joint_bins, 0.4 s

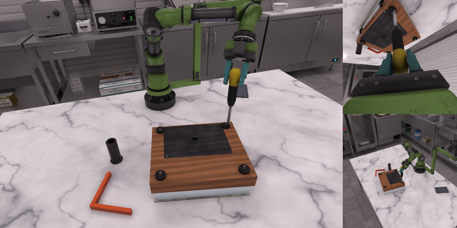R joints 14 41 87 89 151 -128 -25, 411 187 289, 45 -37 -81, 64 77 0, 39. Camera 941 -127 592, -80 16 -58, 23 97 -5

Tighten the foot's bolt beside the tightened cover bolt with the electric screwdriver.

126 127 126 126 129 127 127 78
